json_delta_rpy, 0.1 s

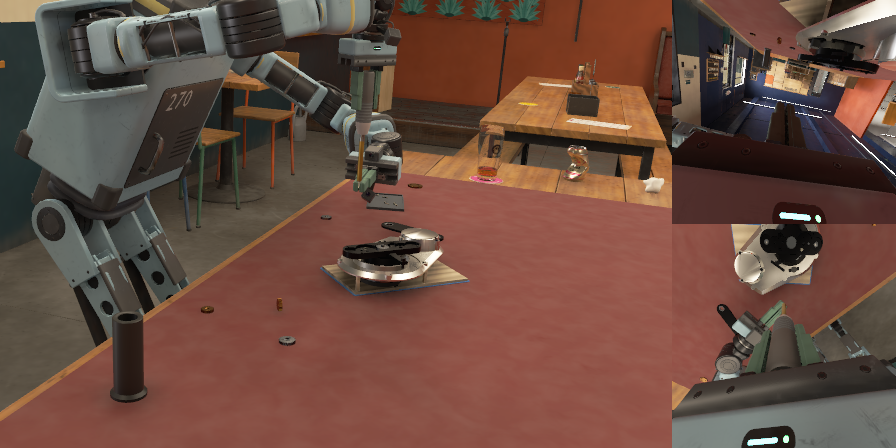R 500 -33 320, 0 1 -100, -51 -86 -1, 31. L 501 -22 153, 0 -99 -17, 100 0 0, 2. Base. Camera 906 -1508 532, -28 92 -29, 95 31 6

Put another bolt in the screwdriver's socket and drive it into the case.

{"right": {"grip": 0.00}, "left": {"position": {"x": 0.2, "y": -0.1, "z": 2.5}, "grip": 0.00}}
